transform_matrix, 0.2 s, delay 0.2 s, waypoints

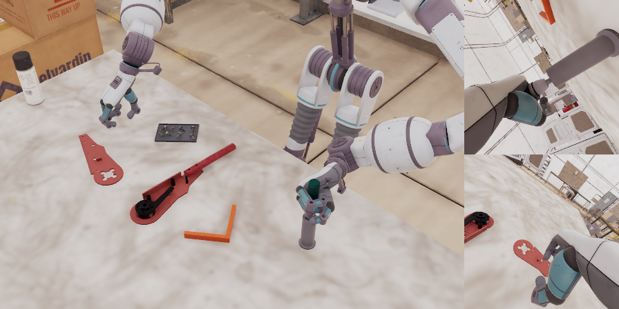R 619 -363 884, 0 0 -100, 100 -7 0, 26, tips 24 26 133, 25 91 135, 8 54 93. L 549 402 943, 62 78 3, -78 62 -8, 0, tips 47 -76 128, 30 -49 81, 8 -49 80. Base. Camera 1337 900 1970, -52 -54 -66, -70 71 -3
right matrix: 0.066 0.998 -0.002 0.619 0.998 -0.066 0.000 -0.363 0.000 -0.002 -1.000 0.884; gripper: 0.026; thumb: 0.024 0.026 0.133; index: 0.025 0.091 0.135; middle: 0.008 0.054 0.093
left matrix: 0.084 -0.779 0.621 0.549 -0.025 0.621 0.783 0.402 -0.996 -0.081 0.033 0.943; gripper: 0.000; thumb: 0.047 -0.076 0.128; index: 0.030 -0.049 0.081; middle: 0.008 -0.049 0.080
base: 0.000 0.000 0.000

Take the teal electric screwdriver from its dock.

right matrix: 0.066 0.998 0.000 0.619 0.998 -0.066 0.006 -0.363 0.005 -0.001 -1.000 0.884; thumb: 0.024 0.025 0.133; index: 0.025 0.090 0.136; middle: 0.008 0.055 0.093
left matrix: 0.078 -0.777 0.624 0.549 -0.033 0.624 0.781 0.402 -0.996 -0.082 0.023 1.012; thumb: 0.046 -0.079 0.127; index: 0.031 -0.058 0.073; middle: 0.008 -0.054 0.078
